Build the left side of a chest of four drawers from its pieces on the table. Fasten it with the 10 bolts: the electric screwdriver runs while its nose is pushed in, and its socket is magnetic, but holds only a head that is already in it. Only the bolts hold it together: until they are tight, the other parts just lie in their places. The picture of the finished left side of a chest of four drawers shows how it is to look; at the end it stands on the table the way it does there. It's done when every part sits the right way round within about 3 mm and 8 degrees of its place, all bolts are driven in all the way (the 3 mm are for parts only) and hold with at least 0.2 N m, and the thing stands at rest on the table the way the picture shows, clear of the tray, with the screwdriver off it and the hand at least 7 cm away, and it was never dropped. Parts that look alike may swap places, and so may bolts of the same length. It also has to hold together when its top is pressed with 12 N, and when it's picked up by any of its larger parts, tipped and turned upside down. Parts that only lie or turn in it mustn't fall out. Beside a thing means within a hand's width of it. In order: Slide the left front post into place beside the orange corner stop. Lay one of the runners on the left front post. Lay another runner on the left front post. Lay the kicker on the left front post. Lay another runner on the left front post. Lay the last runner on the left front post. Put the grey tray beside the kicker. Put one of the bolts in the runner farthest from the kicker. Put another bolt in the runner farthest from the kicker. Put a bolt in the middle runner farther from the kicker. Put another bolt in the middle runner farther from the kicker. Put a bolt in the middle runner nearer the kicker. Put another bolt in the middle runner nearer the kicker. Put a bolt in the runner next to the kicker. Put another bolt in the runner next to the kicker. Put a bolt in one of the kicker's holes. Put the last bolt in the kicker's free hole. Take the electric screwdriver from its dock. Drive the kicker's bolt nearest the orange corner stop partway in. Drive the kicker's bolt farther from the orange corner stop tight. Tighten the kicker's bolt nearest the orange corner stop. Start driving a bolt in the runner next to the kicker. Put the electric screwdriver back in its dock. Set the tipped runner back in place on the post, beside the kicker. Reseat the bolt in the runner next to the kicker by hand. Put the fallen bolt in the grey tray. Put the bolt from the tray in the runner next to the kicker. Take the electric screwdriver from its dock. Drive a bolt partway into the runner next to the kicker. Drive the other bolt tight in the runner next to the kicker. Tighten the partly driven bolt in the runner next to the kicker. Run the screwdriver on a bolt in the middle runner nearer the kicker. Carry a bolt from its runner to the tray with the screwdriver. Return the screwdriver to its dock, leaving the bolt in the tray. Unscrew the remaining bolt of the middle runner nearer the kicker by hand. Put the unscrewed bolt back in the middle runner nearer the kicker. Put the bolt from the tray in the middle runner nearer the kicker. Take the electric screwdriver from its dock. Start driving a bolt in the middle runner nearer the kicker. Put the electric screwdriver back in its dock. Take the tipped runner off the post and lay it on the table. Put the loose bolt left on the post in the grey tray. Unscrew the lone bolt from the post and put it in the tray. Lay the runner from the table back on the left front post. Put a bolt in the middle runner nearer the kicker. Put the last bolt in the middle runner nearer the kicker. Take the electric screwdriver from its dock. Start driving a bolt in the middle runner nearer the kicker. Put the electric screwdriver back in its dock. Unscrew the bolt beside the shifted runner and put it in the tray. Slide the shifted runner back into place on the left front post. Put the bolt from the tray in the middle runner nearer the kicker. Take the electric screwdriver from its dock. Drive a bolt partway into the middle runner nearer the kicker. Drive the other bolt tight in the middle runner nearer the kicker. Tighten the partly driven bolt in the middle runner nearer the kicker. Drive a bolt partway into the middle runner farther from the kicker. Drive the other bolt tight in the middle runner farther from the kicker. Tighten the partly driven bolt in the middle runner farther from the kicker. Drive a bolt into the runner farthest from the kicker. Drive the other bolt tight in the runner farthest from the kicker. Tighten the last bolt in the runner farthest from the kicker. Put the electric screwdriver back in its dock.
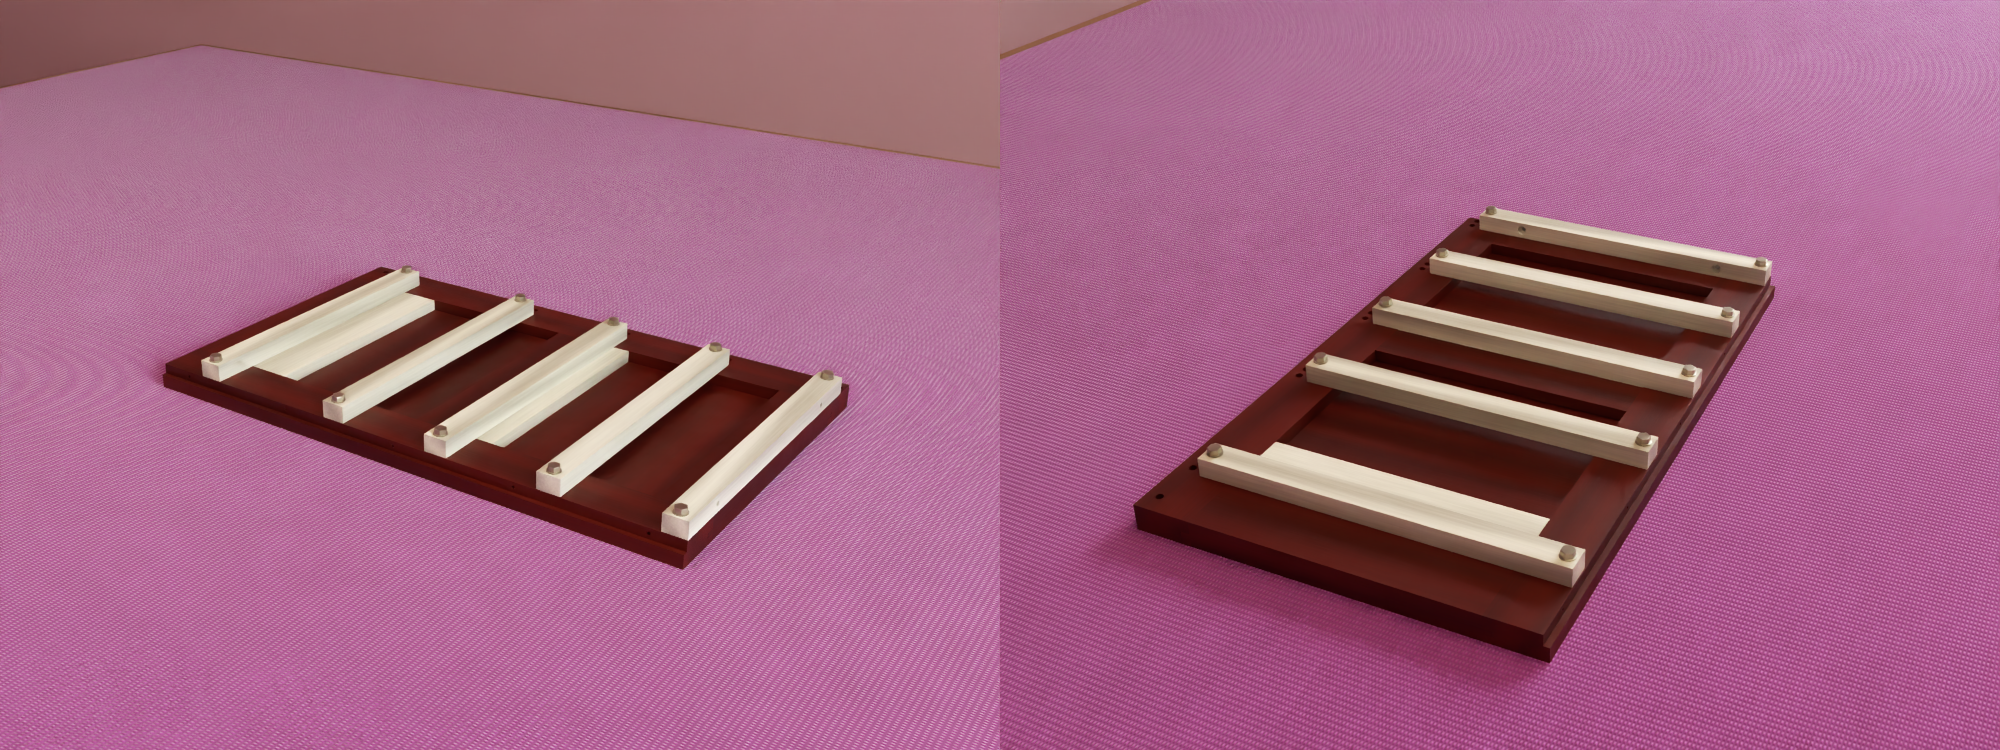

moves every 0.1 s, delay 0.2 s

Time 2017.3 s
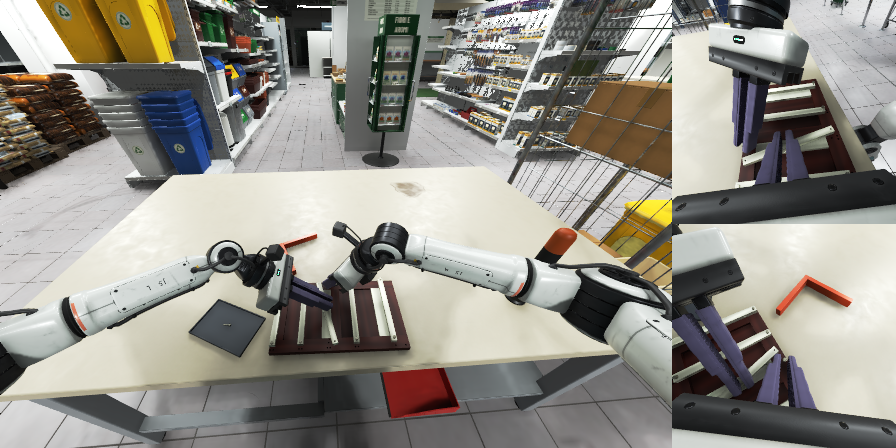C537 R495626349455583532559501581007e592566294 L496621332574567504507499400008e394569275 E496538

hold
hold
R500500500500494500500
R500500500500486500500
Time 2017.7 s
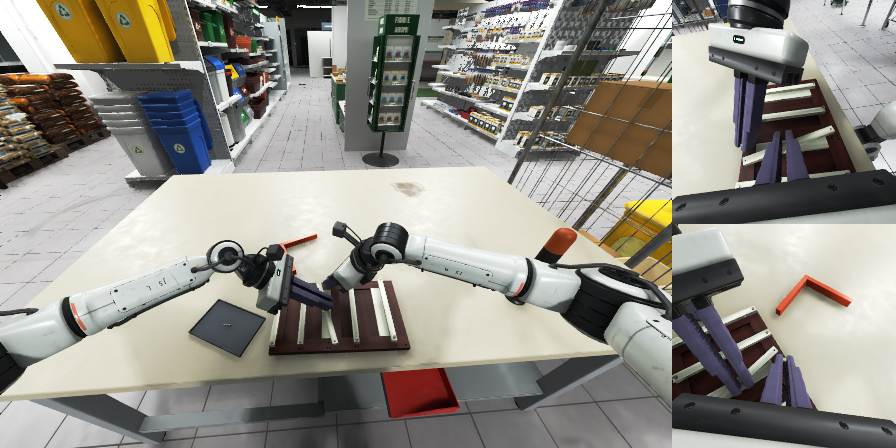C537 R495626349455583532559501581006e592567294 L496621332574567504507499400008e394569275 E496538

R500500500500482500500
R500500501500481500500
R500500501500482500500
R500500501500482500500
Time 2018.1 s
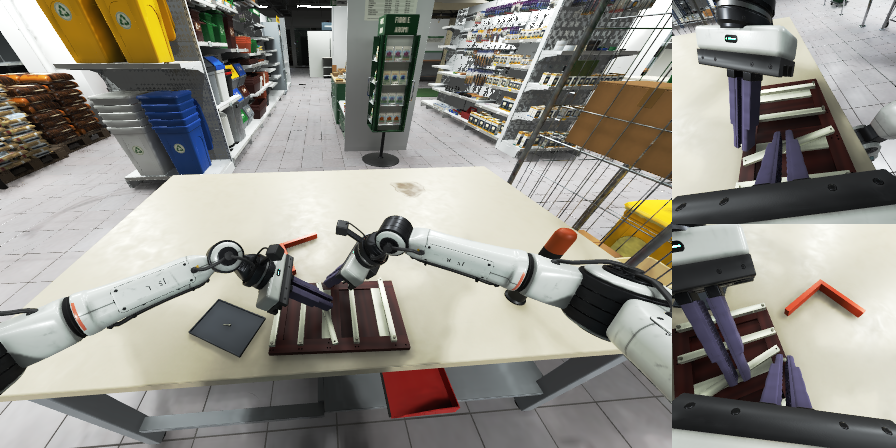C537 R495626349449583522541501591006e592565295 L496621332574567504507499400008e394569275 E496538

R500500500501481500500
R500500500501481500500
R500500501500482500500
R500500501500482500500
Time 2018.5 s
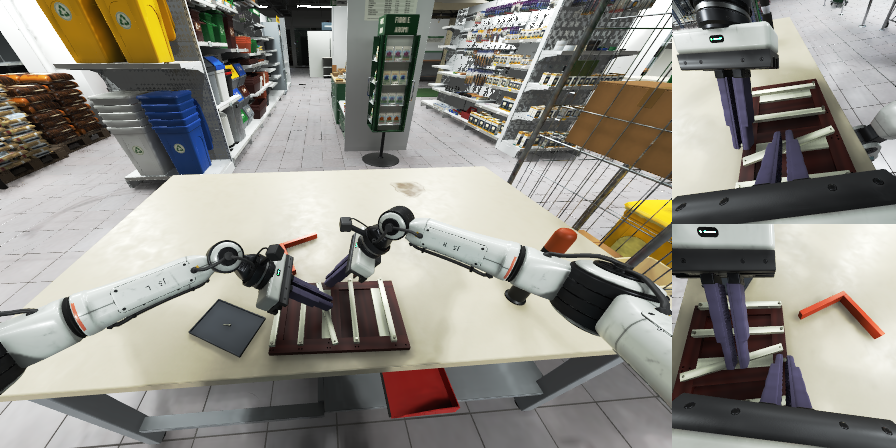C537 R495626349445583507514501599006e589565296 L496621332574567504507499400008e394569275 E496538

R500500501501481500500
R500500501501481500500
R500499501501482500500
R500499501501482500500
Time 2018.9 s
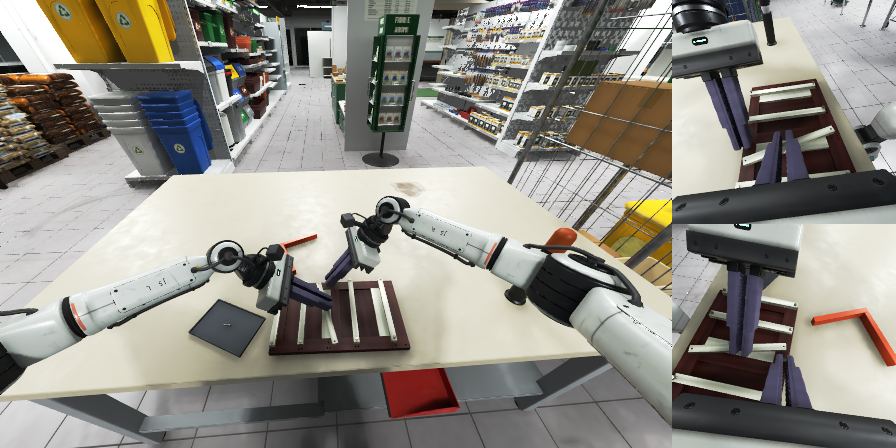C537 R495626349445583490485502599006e582564299 L496621332574567504507499400008e394569275 E496538

R500499501501482500500
R500499501501482500500
R500499501501488500500
R500498500
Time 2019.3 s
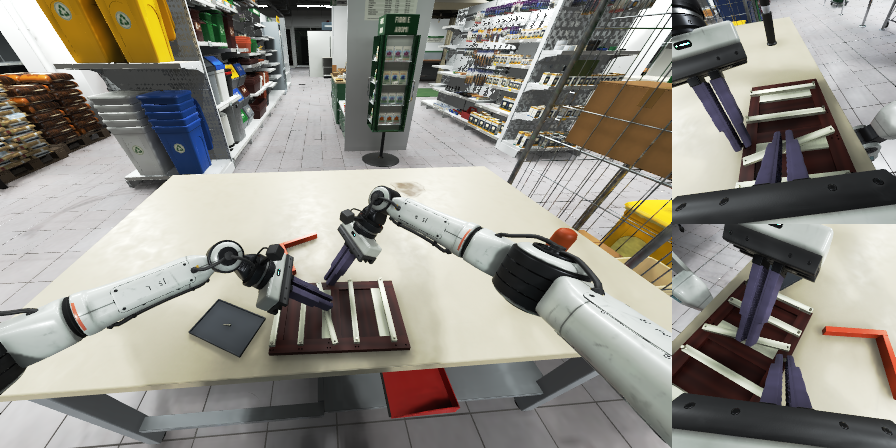C537 R496626350450583475459502591006e571562302 L496621332574567504507499400008e394569275 E496538

hold
hold
hold
hold
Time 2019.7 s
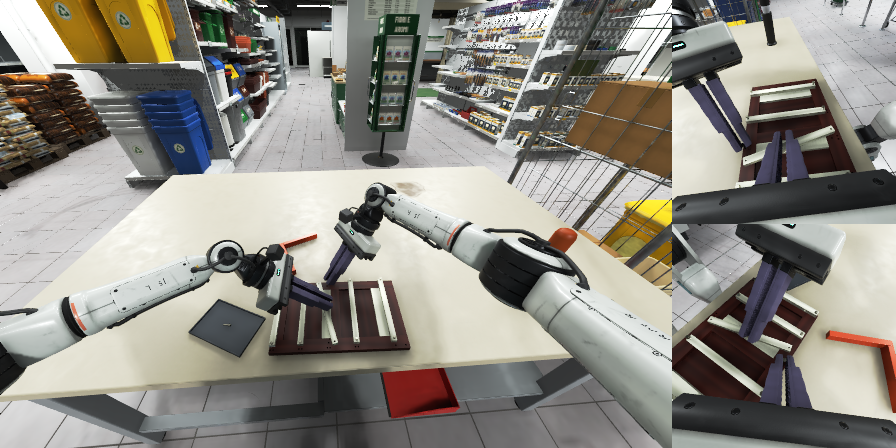C537 R495626350452584473452501588006e565561303 L496621332574567504507499400008e394569275 E496538

hold
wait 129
R500499501
R500500501500500500514
R500500501500500500508
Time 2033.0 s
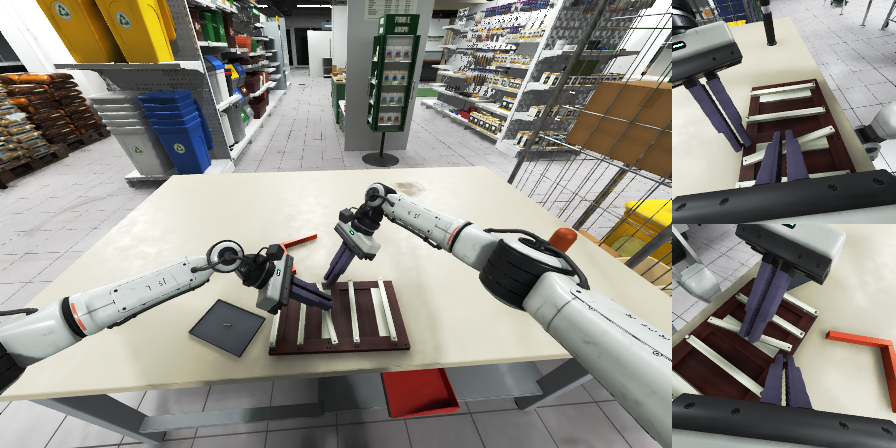C537 R496626350452584473452501588006e565561303 L496621332574567504507499400008e394569275 E496538

hold
hold
hold
hold
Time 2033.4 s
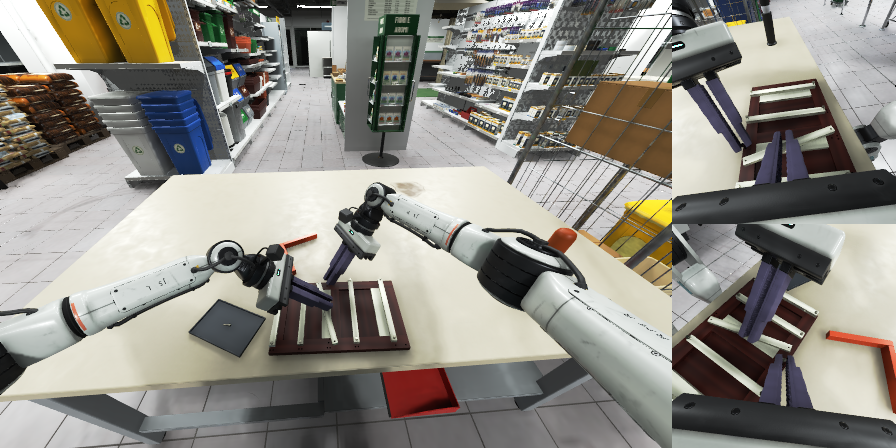C537 R495626350452583473452501588018e565560304 L496621332574567504507499400008e394569275 E496538

R500500499 L498502499
R500497499501500498500 L496496499
R500496500503500495500 L488490498500501501500
R500497500505500491500 L474490497
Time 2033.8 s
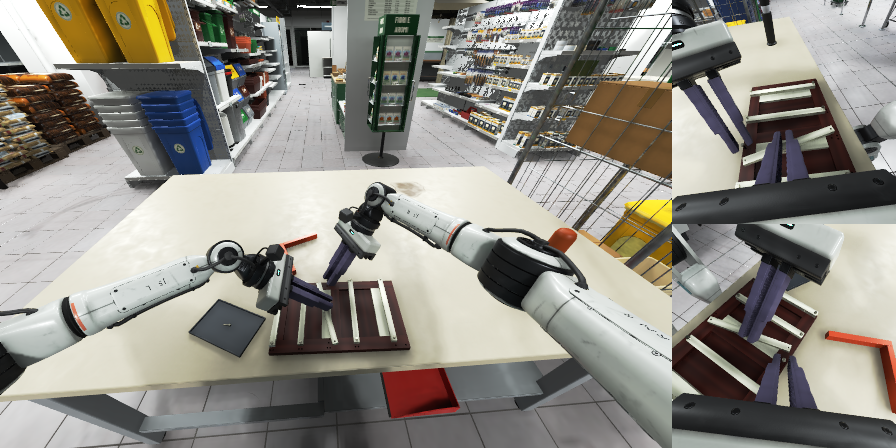C537 R495626350452583473452501588014e565560304 L496621332574567504507498400008e394569275 E496538

R500499500507500488500 L466496496
R500500500508500486500 L472502496
R500500500508500485500 L484507498
R500499500508500485500 L494510499
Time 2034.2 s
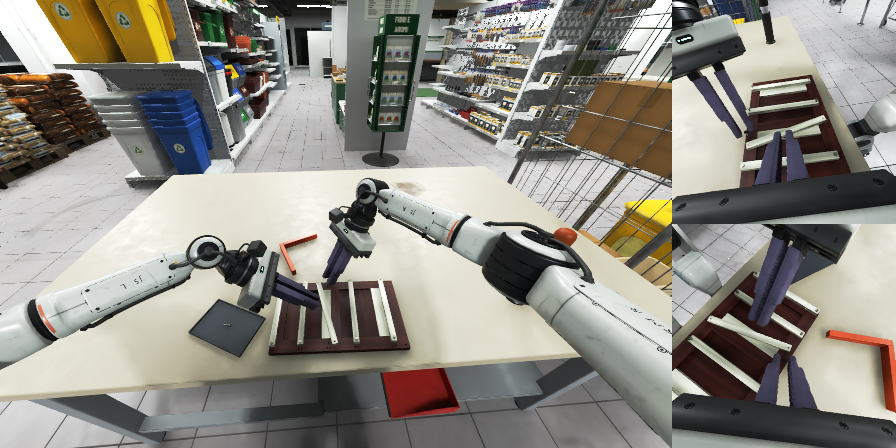C537 R495624350463590479452501588014e566557304 L486618331573568504506499400008e388567271 E496538

R500499500508500485500 L498510500
R500499500508500485500 L500507500
R499499500507500487500 L500506500
R499499500505500491500 L499507499
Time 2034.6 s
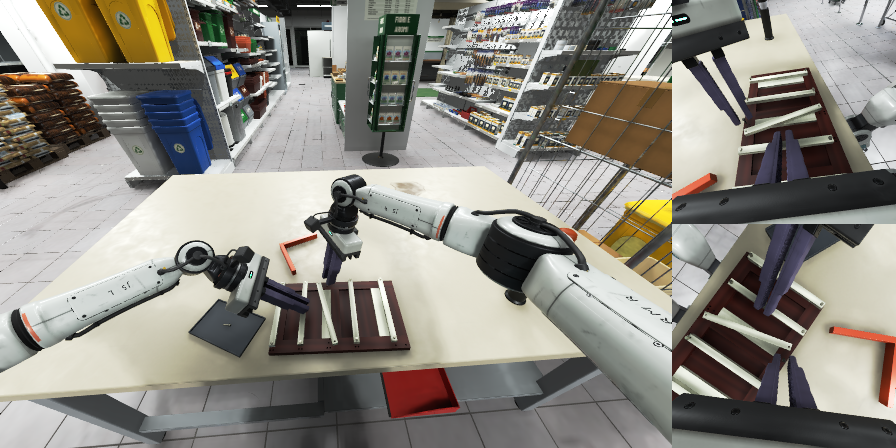C537 R495624350484598491453501588014e561552306 L482621330574568504506499400008e386568268 E496538

R500500500503500494500 L499507499
R501500500
hold
hold
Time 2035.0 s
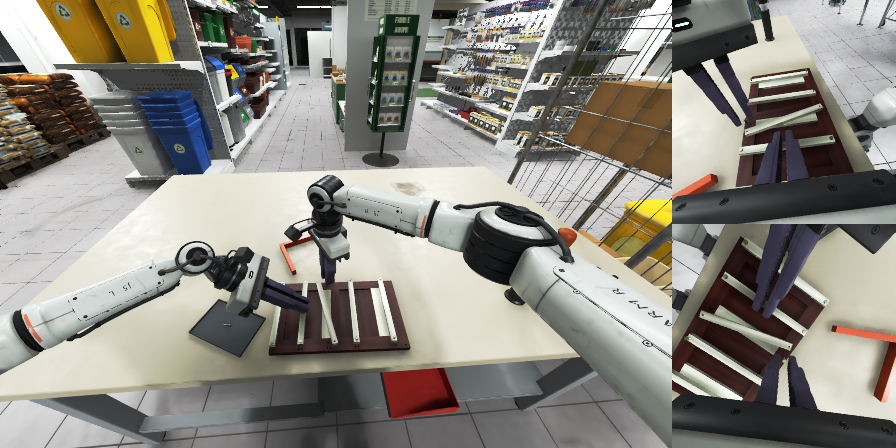C537 R495623350499600499453501588014e555549306 L482621331574567504506499400008e386568269 E496538

hold
hold
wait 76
R500501500500515500500
R499501500500536500500
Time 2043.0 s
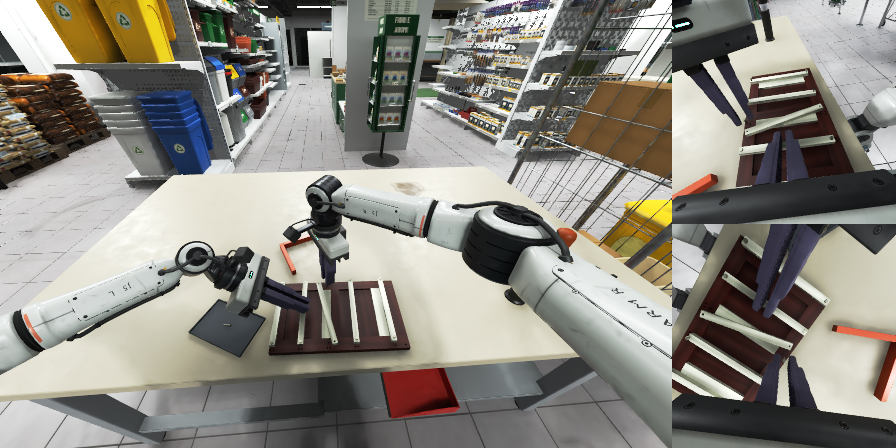C537 R495623350500600499453501588014e555549306 L482621331574567504506499400008e386568269 E496538

R499501501500548500500
R499501501500551500500
R500501500500551500500
R500501500500551500500
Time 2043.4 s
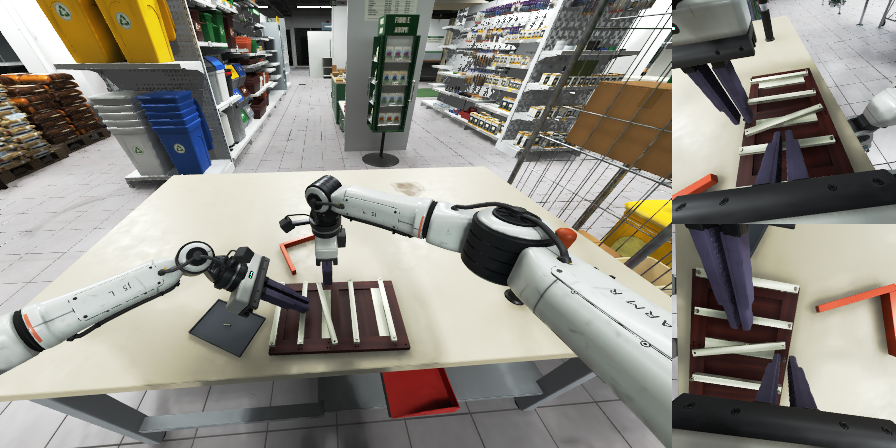C537 R495623350499600499505501600014e555549306 L482621331574567504506499400008e386568269 E496538

R500501500500552500500
R500501500500552500500
R500500501500551500500
R501500501500551500500
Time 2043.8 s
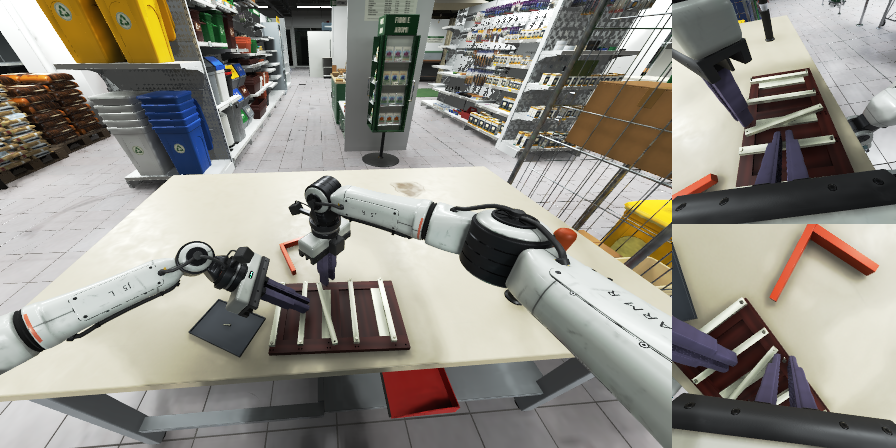C537 R494624349499600500574501567014e555550306 L482621331574567504506499400008e386568269 E496538

R500500500500551500500
R500500501500551500500
R500500501500551500500
R500501500500552500500
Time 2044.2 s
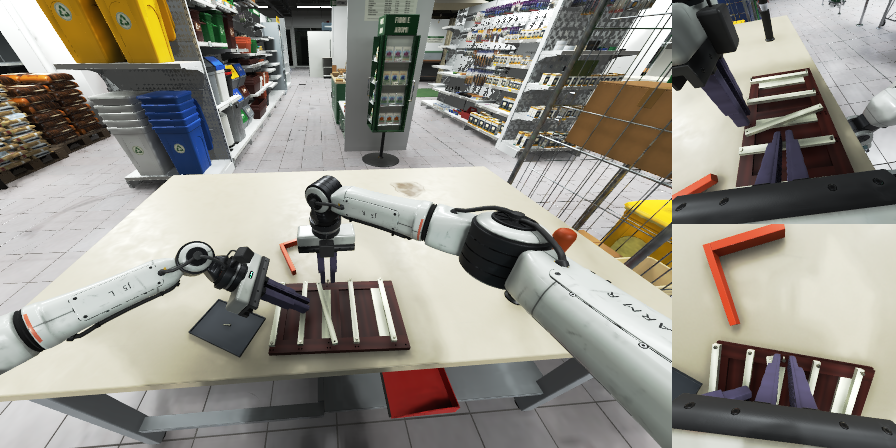C537 R494623349499600501600501497014e555551306 L482621331574567504506499400008e386568269 E496538

R500501500500552500500e500507499
R500501500500551500500
R500501500500551500500
R500500501500551500500
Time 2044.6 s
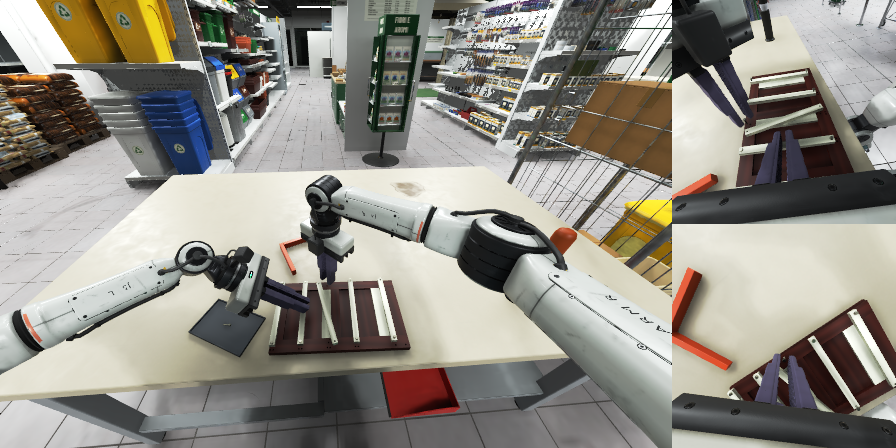C537 R494623350500600502569501427014e555552306 L482621331574567504506499400008e386568269 E496538

R500502501500536500500
R499504500500515500500
R499505500
R500504500
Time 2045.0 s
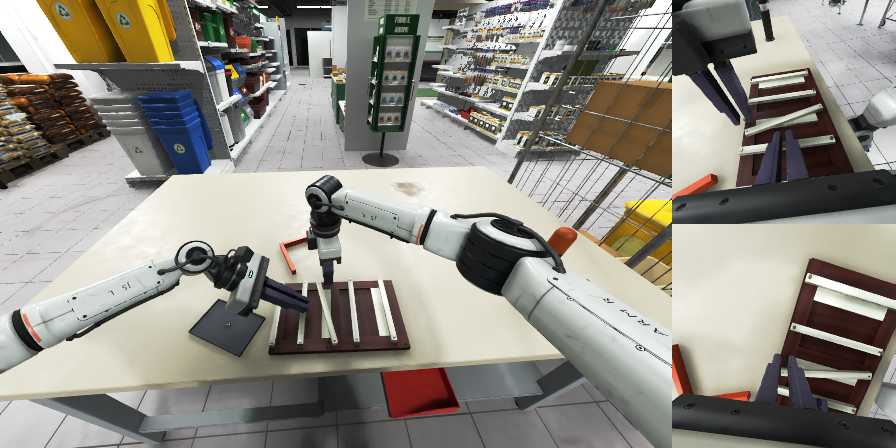C537 R494624350501600502515502401014e555554305 L482621331574567504506499400008e386568269 E496538

hold
R500502501
R500501501500500500486
hold
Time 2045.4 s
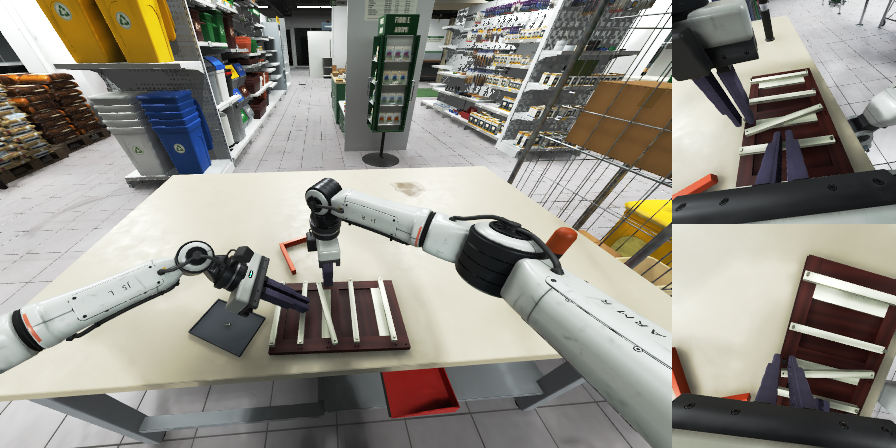C537 R494625350501600502514501401014e555555305 L482621331574567504506499400008e386568269 E496538

hold
hold
hold
hold
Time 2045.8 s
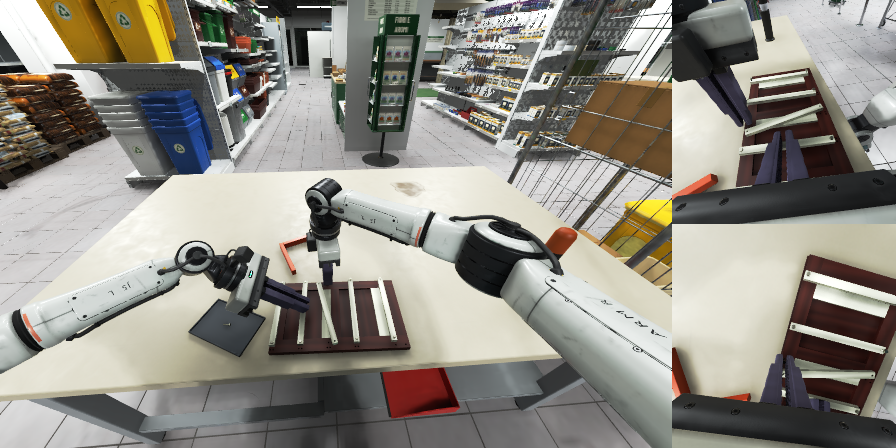C537 R494625350501600502514501401006e555555305 L482621331574567504506499400008e386568269 E496538

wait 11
R500501501500498500500
R500501501500483500500
R500500501500464500500
R500500500500453500500
R500500500500450500500
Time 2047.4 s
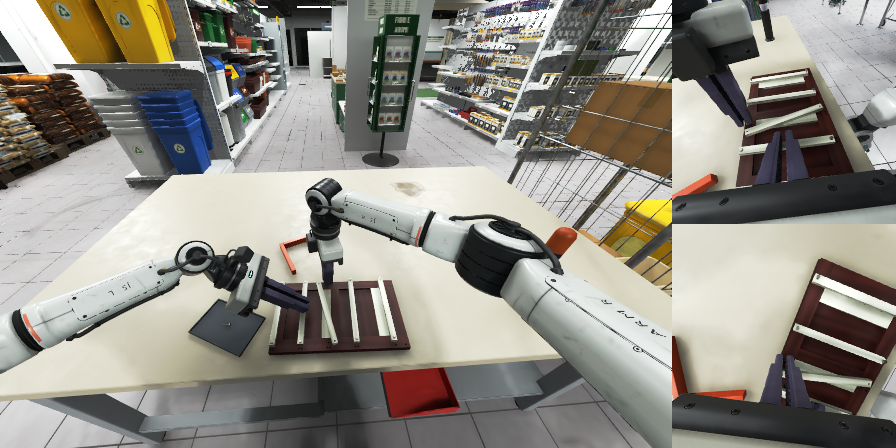C537 R494625350500600501532501405006e555554305 L482621331574567504506499400008e386568269 E496538

R500500500500450500500
R500500501500451500500
R500500501500451500500
R500500500500450500500
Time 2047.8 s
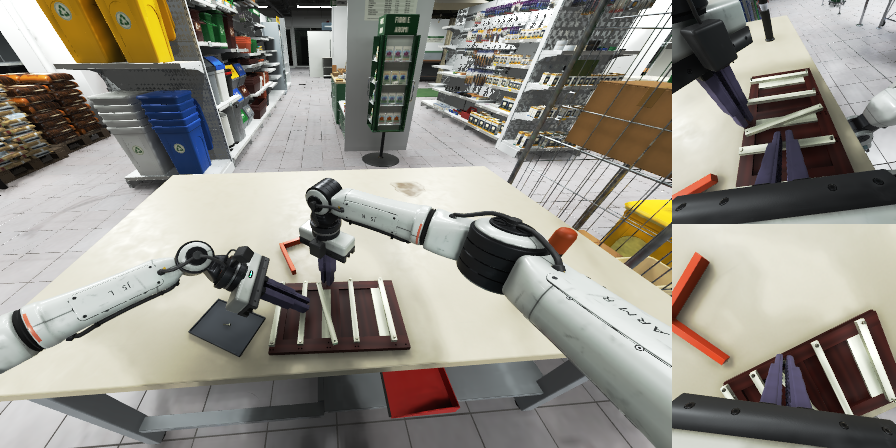C537 R494625350500600501588501452006e555553305 L482621331574567504506499400008e386568269 E496538

R500500500501450500500
R500500500500450500500
R500500501500450500500
R500500501500450500500
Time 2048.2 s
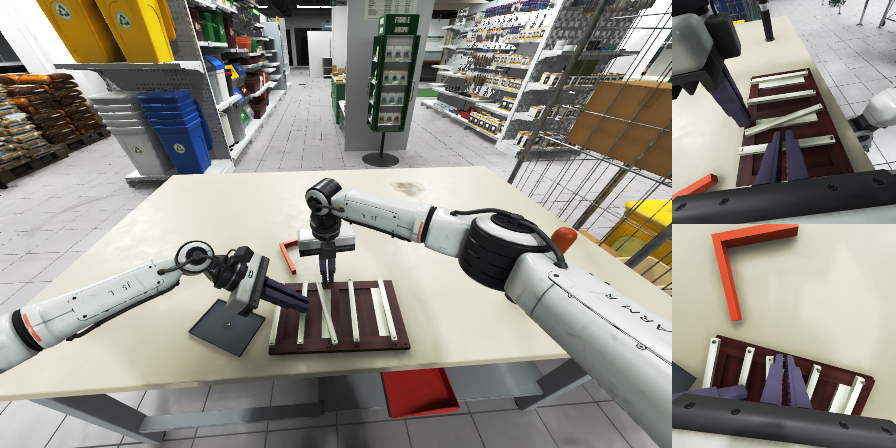C537 R494625349499600501597501525006e555552306 L482621331574567504506499400008e386568268 E496538

R500500500500451500500
R500500500500451500500
R500500500500450500500
R500500500499450500500
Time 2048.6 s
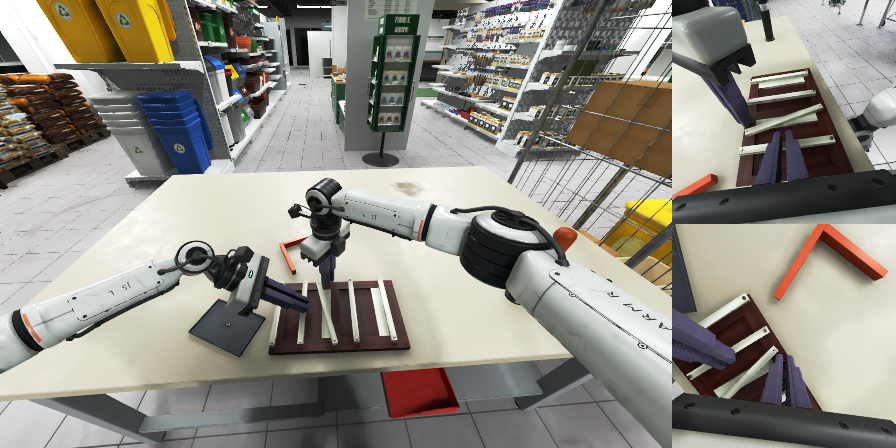C537 R495625349499600500554501584006e555551306 L482621331574567504506499400008e386568269 E496538

R500500500499450500500
R500500500500450500500
R500500500500451500500
R500500500500451500500
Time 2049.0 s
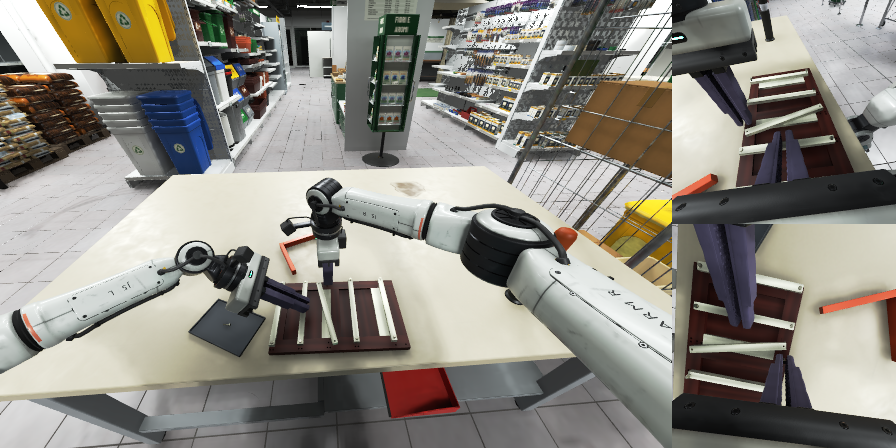C537 R495625350499600499481501598006e555550306 L482621331574567504506499400008e386568268 E496538

R500500500500450500500
R500500500500450499500
R500500500500450499500
R500500500499450500500
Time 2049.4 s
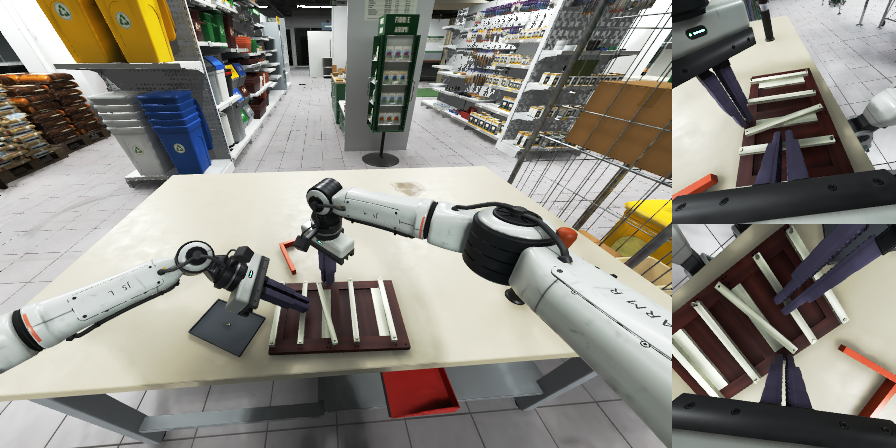C537 R495625350500600499419500559006e555549306 L482621331574567504506499400008e386568268 E496538

R500500500499451500500
R500500500500452500500
R500499500500467499500
R500498500500487499500
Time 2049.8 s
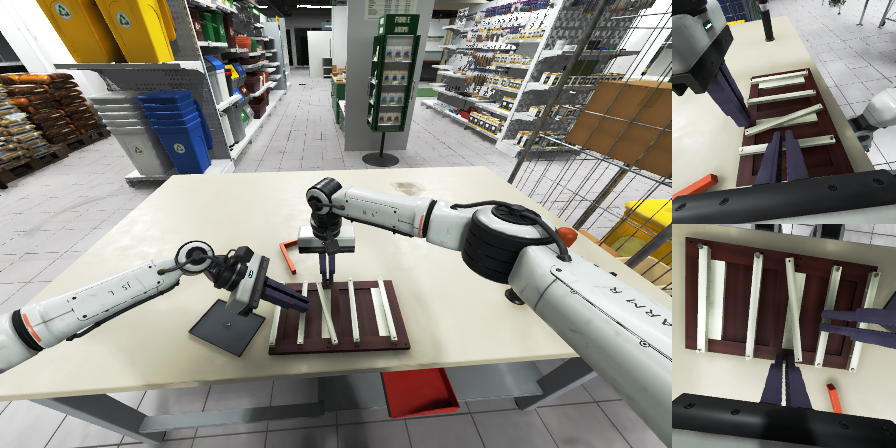C537 R495625351501600499401501489006e555549306 L482621331574567504506499400008e386568268 E496538

hold
hold
hold
hold
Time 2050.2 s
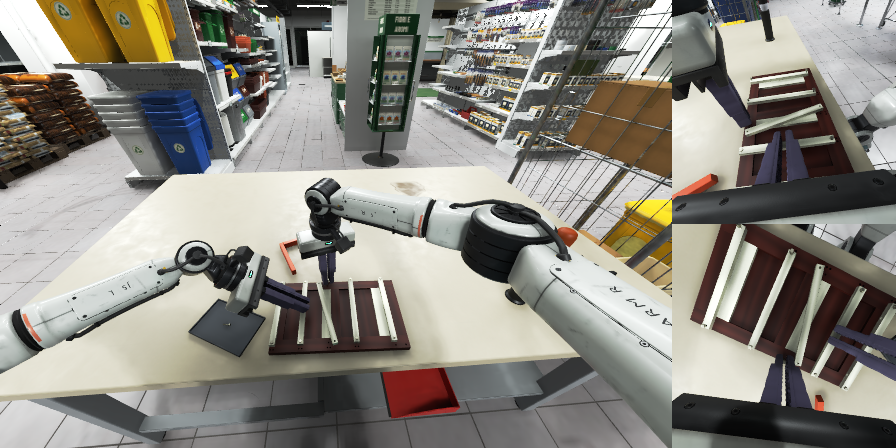C537 R495625350502600500405502468006e555548306 L482621331574567504506499400008e386568268 E496538

hold
hold
hold
hold
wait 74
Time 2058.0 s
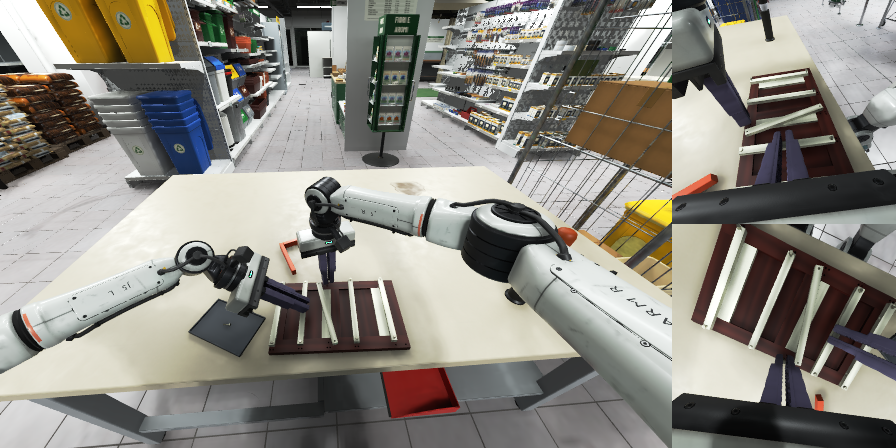C537 R495624351502600500405502469006e555548306 L482621331574567504506499400008e386568269 E496538

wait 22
R500500500
R500499500
R500498500
R500497501
R500497501
R500496500
R500496500
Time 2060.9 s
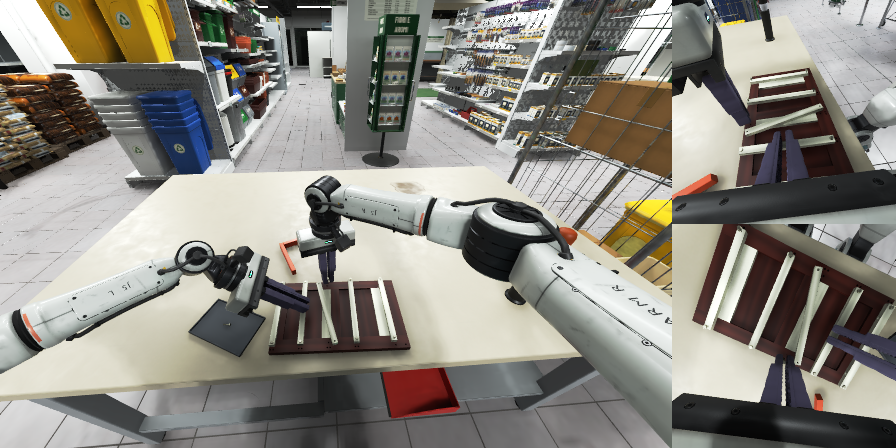C537 R495623351502600500405502469006e555548306 L482621331574567504506499400008e386568269 E496538

R500496501
R500496501
R499496500
R499497500
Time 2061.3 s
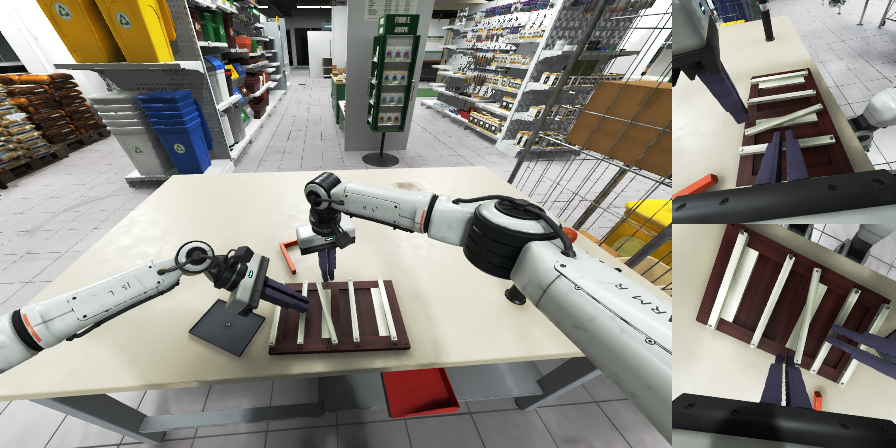C537 R495621351502600500405502469006e555547306 L482621331574567504506499400008e386568269 E496538

hold
hold
hold
hold
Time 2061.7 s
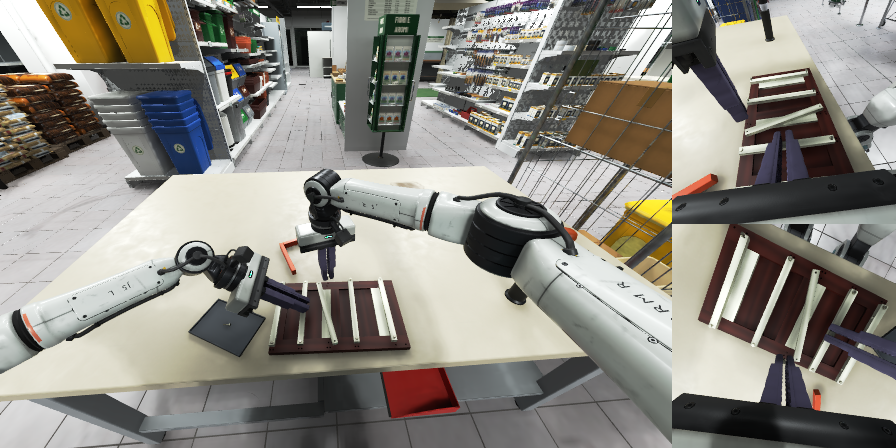C537 R495620351502600500405502469006e555546306 L482621331574567504506499400008e386568269 E496538

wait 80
R503500500 L499504499499501501522
R512500501500501500500 L499496499500501502500
R522499503500502501500 L501490499502503504500
R533497504499504501500 L504488500505506506500
R541496504499505500500 L505493500508509509500
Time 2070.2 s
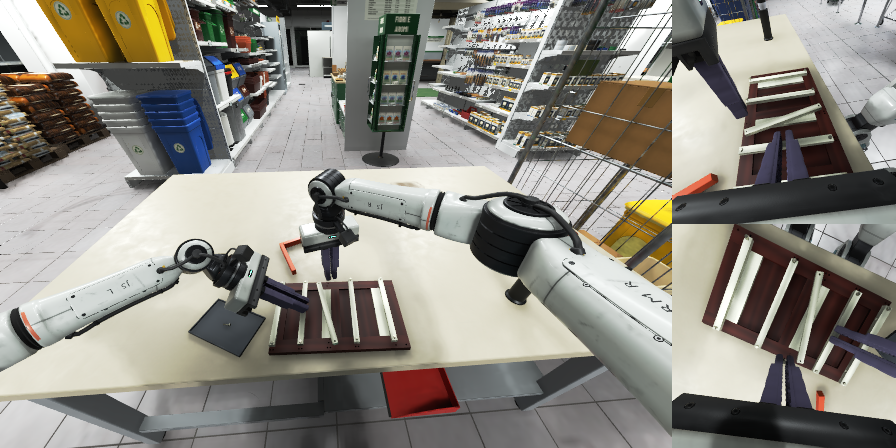C537 R498620351502600500405502470006e557546306 L482620330573568503505499400008e386567268 E496538

R546497505499505500500 L505497500509512510500
R547497505500505500500 L506499500510513511500
R547497505500505500500 L505500500510513511500
R546497504499505499500 L505500499509513511500
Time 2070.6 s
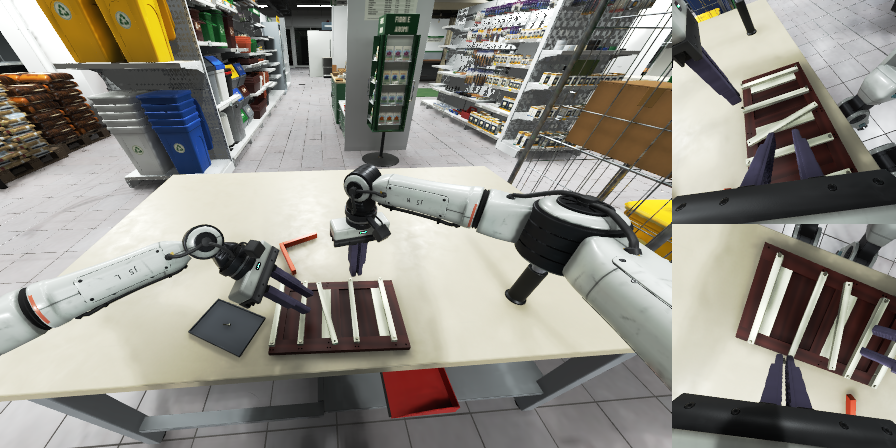C537 R516618353501600499403501477006e573545306 L484617330564577501489511401030e388563273 E496538

R543497503499504499500 L506499499508513511500
R536498503500503500500 L506499500508514511500e514487515
R525498502500503500500 L505499500508514510500
R515499501 L504500500507514511500
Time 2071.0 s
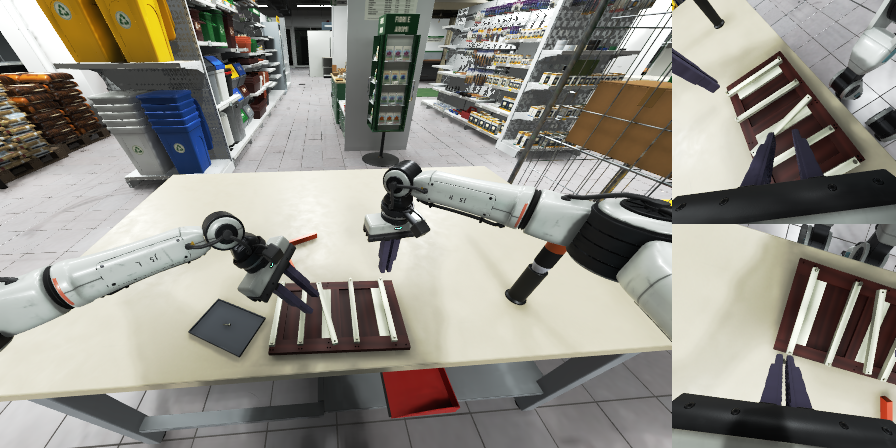C537 R536617354501600499401501483006e587544302 L487617329551586501467521408030e394559279 E496538

L505500500506515511500
L505500500506515511500
L505500499505515510500
L505500500504515510500
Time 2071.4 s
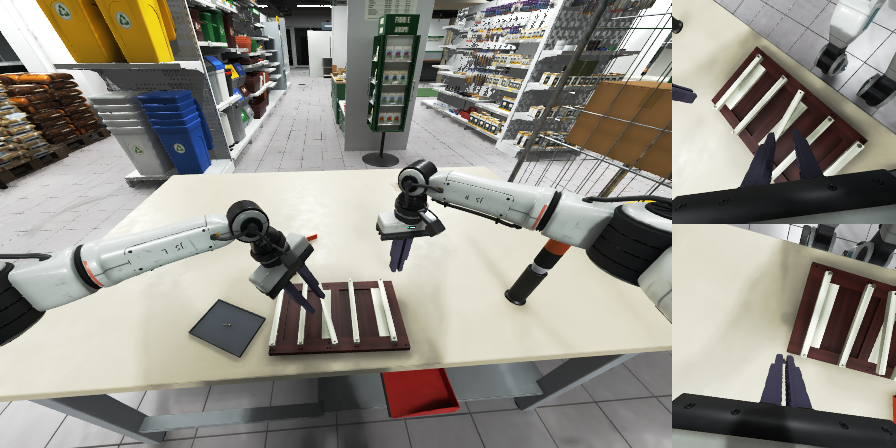C537 R541617355501600499401501485006e592544300 L490617329536593501444523420030e401555286 E496538

L505499500504516511500
L504499500504516511500
L505499500503516510500
L505500500502516510500
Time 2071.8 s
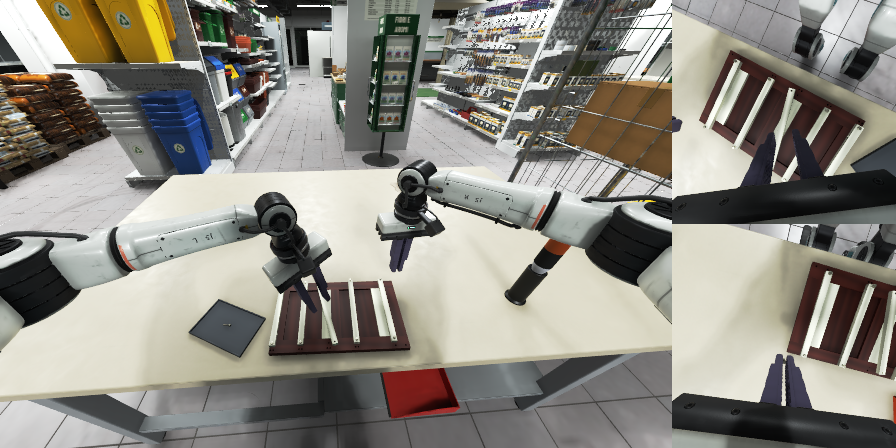C537 R541617355501600499401501485006e592544300 L492617328521598500424517438030e410551291 E496538

L505500499501516511500
L504501499501515510500
L504504500501513509500
L502507501501510507500
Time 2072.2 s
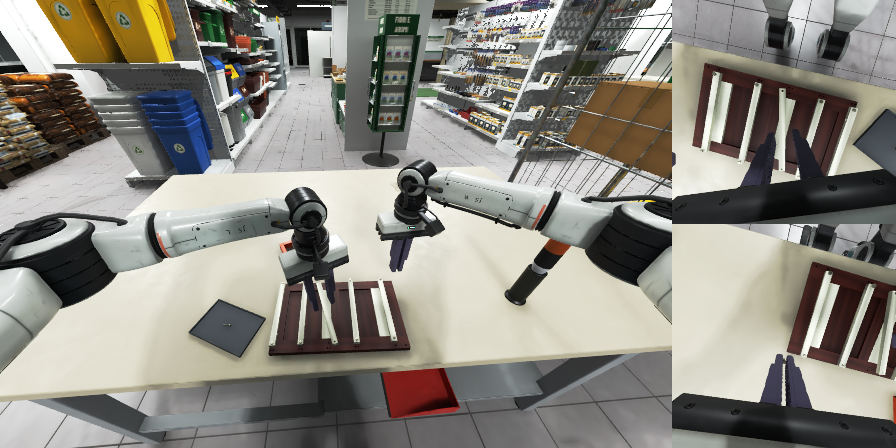C537 R541617355501600499401501485006e592544300 L494617328506600500409505459030e420547296 E496538

L502511500
L501512500500502501500
L500508500
hold
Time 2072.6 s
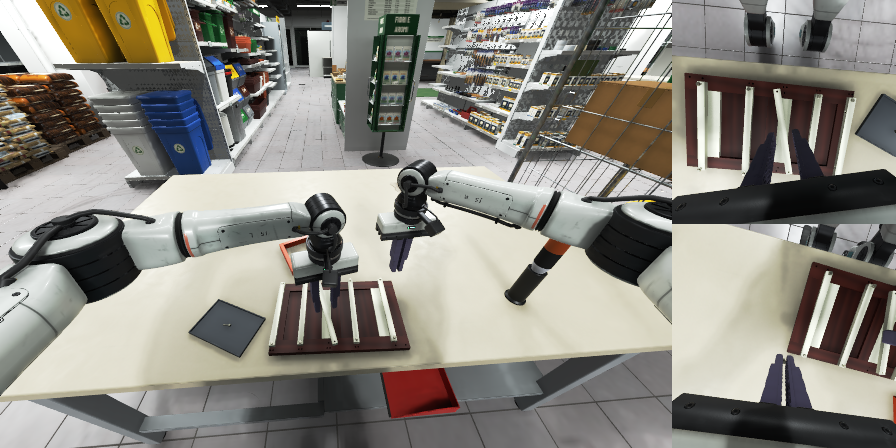C537 R541617355501600499401501485006e592544300 L495621328497600500405498470030e428547297 E496538

hold
hold
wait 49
L501504500
L501507501501500500500
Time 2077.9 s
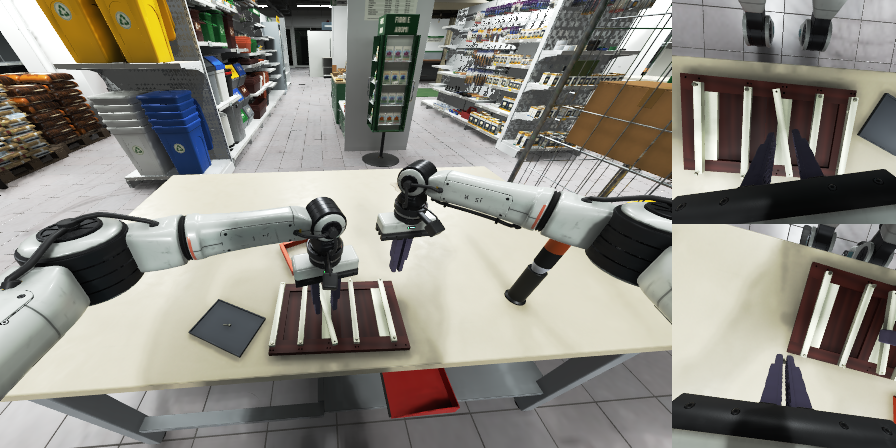C537 R541617355501600499401501485006e592544300 L495622328497600500404498470030e428548297 E496538

L500509500
L500508500
hold
hold
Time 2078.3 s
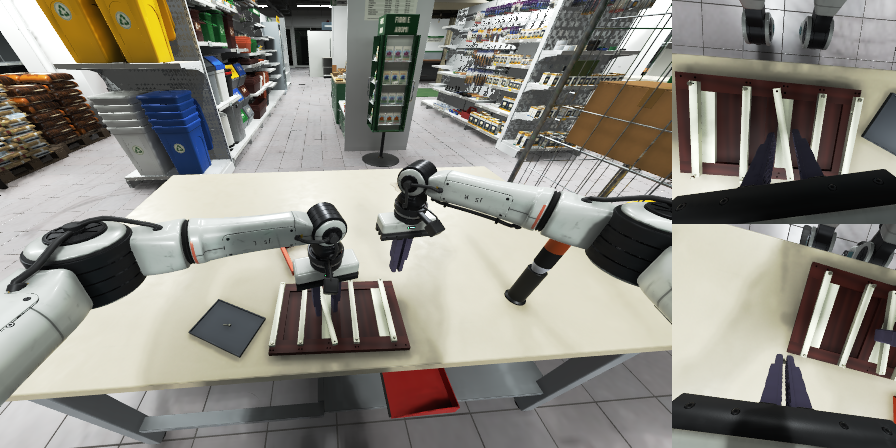C537 R541617355501600499401501485006e592544300 L495625328497600501404498470030e428549297 E496538

L500500500500500500470
hold
hold
hold
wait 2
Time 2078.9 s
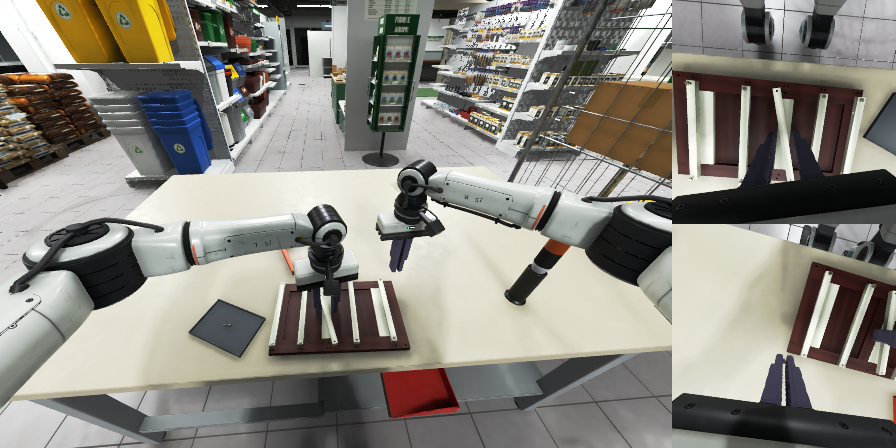C537 R541617355501600499401501485006e592544300 L495626328497600501405498470022e429549297 E496538

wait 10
L500497500
L500495500
L500495500500501500500
L501497500500503499500
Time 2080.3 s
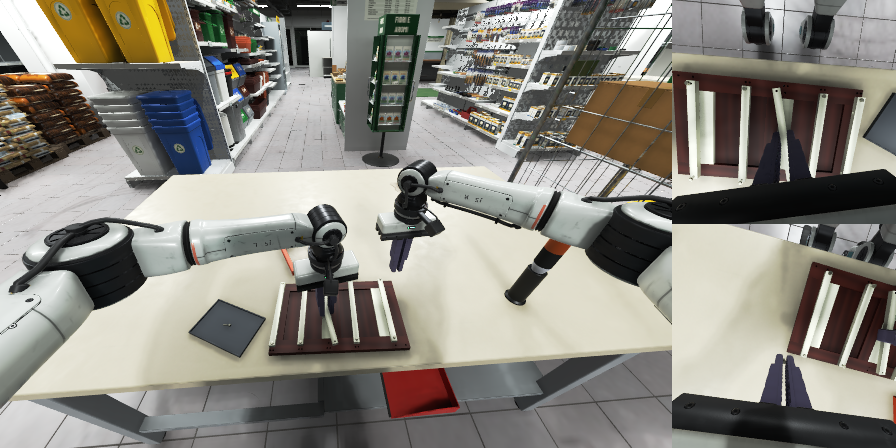C537 R541617355501600499401501485006e592544300 L495625328497600501405498470011e429549297 E496538

L502498501500507499500
L502499502500510499500
L503500502500512499500
L502500502500512499500
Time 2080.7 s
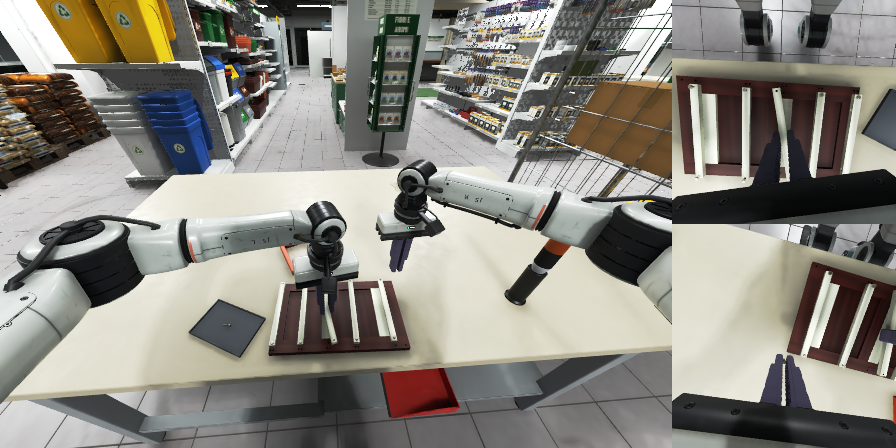C537 R541617355501600499401501485006e592544300 L495624328498600501403499476011e428548297 E496538

L502500501501509500500
L501500501501505500500
hold
hold
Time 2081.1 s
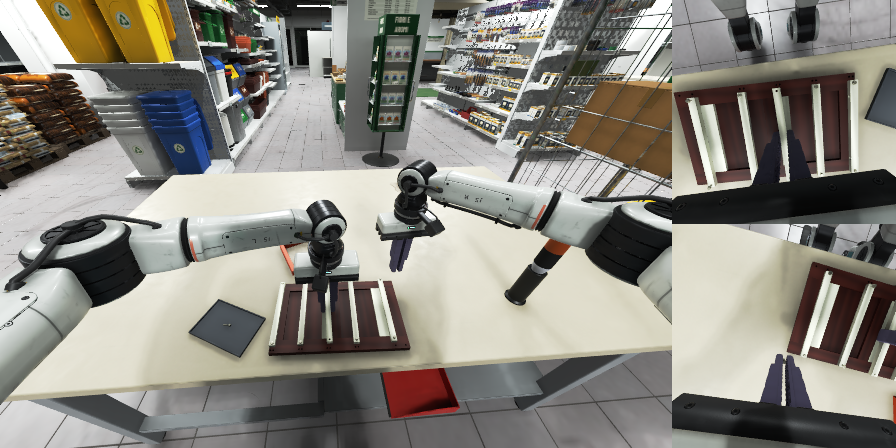C537 R541617355501600499401501485006e592544300 L496624328500600502400500492011e428548297 E496538

hold
hold
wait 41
L500501500499501500500
L500502500
